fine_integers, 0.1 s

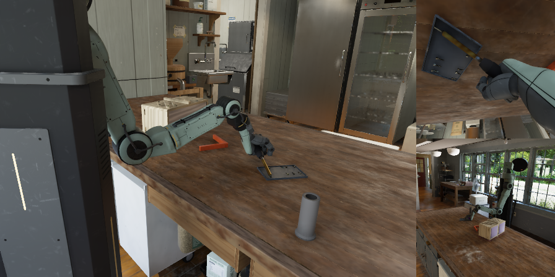R 373 -600 59, 23 -95 -19, 29 26 -92, 0, tips 44 76 123, 27 49 78, 7 48 78, -13 45 70. Base. Camera -622 -312 425, 95 -3 -32, -3 -100 2
37264,-60000,5874,1186,21750,-17149,0,4417,7597,12332,2697,4896,7800,694,4809,7756,-1304,4513,7044,0,0,0

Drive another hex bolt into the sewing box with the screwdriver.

37134,-60010,5722,1180,21813,-17103,0,4310,7820,12199,2707,5591,6999,672,5523,7078,-1413,5127,6472,-1,3,0
